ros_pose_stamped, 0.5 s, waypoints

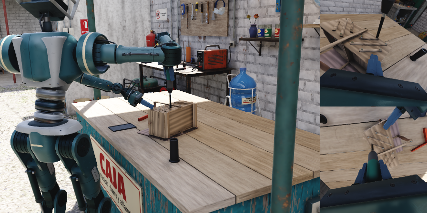R 433 -418 325, 14 -10 -99, 58 81 0, 32. L 421 -311 169, 12 -87 -47, -99 -13 -1, 0. Base. Camera -1197 -972 599, 91 34 -24, 35 -94 -3
right_pose: {position: {x: 0.4331, y: -0.4177, z: 0.3253}, orientation: {x: 0.304, y: 0.949, z: -0.027, w: 0.081}}
right_gripper: {position: 0.0320}
left_pose: {position: {x: 0.4208, y: -0.3115, z: 0.1685}, orientation: {x: 0.644, y: -0.565, z: 0.390, w: 0.337}}
left_gripper: {position: 0.0000}
base: {forward: 0.0000, left: 0.0000, turn_left: 0.000}

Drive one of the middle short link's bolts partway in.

right_pose: {position: {x: 0.4330, y: -0.4184, z: 0.3297}, orientation: {x: 0.304, y: 0.949, z: -0.026, w: 0.080}}
right_gripper: {position: 0.0000}
left_pose: {position: {x: 0.4213, y: -0.3120, z: 0.1676}, orientation: {x: 0.645, y: -0.566, z: 0.389, w: 0.336}}
base: {forward: 0.0002, left: 0.0001, turn_left: 0.000}
